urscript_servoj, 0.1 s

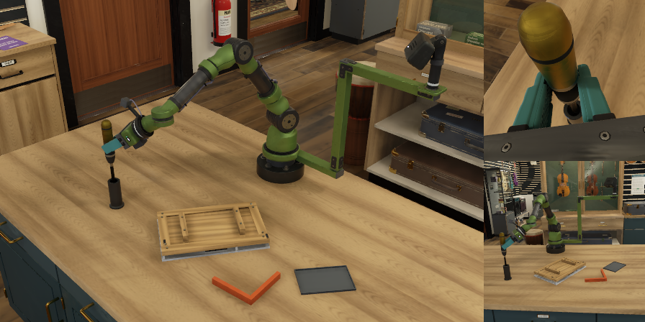R joints 18 29 13 92 -91 56 -94, 535 -224 222, 40 -72 -56, -87 -49 1, 31. Camera 1329 1145 1051, -61 -61 -50, -71 70 0
servoj([0.3150, 0.4987, 0.2241, 1.6096, -1.5964, 0.9849, -1.6392])
rq_move(170)

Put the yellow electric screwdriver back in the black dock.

servoj([0.2985, 0.5350, 0.2045, 1.6399, -1.6504, 0.9616, -1.5440])
rq_move(197)
